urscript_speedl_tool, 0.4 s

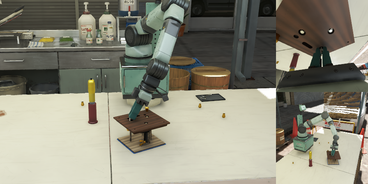R -19 579 1350, -45 89 -5, 10 -1 -99, 11. Camera 707, 0 33 94, 100 -1 0

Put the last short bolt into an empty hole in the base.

speedl(in_tool([0.005, -0.007, -0.002, 0.00, 0.00, 0.00]), a=5)
rq_move(255)
